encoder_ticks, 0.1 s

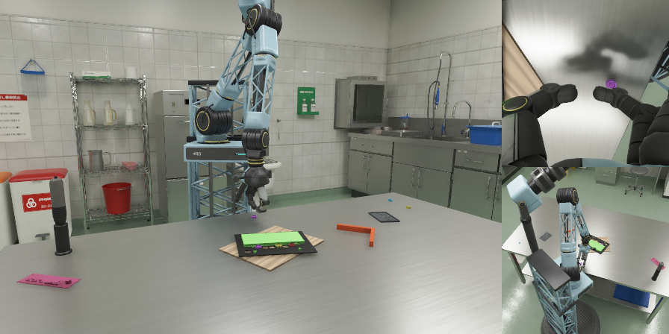R joints -53 35 -22 139 58 17 127, 400 231 53, -4 1 -100, -86 -51 2, 21, tips 0 -23 158, 30 124 157, 0 21 160, -30 125 157. Torso joints 505. Base. Camera 1651 323 444, -98 -9 -17, -9 100 0
1443,2450,1794,3625,2702,2244,3499,21,0,-23,158,30,124,157,0,21,160,-30,125,157,505,0,0,2048

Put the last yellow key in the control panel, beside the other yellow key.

1445,2452,1837,3677,2805,2202,3553,22,0,-23,158,30,124,157,0,21,160,-30,125,157,505,0,0,2048
